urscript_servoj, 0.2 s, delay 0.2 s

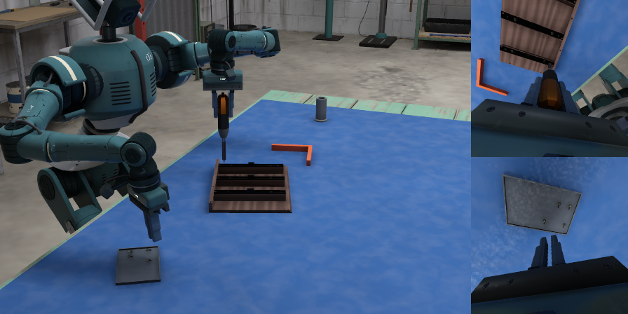R joints 79 54 -76 79 -95 88 133, 539 -351 62, 5 9 -99, -94 33 -2, 9. L joints 101 38 -80 117 -74 101 33, 359 115 196, -1 1 -100, -75 -66 0, 32. Torso joints 275. Base. Camera 1478 -1224 747, -58 73 -37, 78 62 -1
servoj([1.3722, 0.9447, -1.3295, 1.3725, -1.6497, 1.5419, 2.3134]) # right
rq_move(235) # right
servoj([1.7653, 0.6558, -1.3966, 2.0498, -1.2864, 1.7651, 0.5791]) # left
rq_move(182) # left
set_torso([0.275])
set_base([0.000, 0.000, 0.0000])

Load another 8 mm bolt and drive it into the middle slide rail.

servoj([1.3703, 0.8942, -1.3522, 1.2823, -1.7055, 1.5860, 2.6709]) # right
rq_move(234) # right
servoj([1.7659, 0.6560, -1.3951, 2.0499, -1.2846, 1.7663, 0.5791]) # left
rq_move(255) # left
set_base([0.000, 0.000, 0.0004])
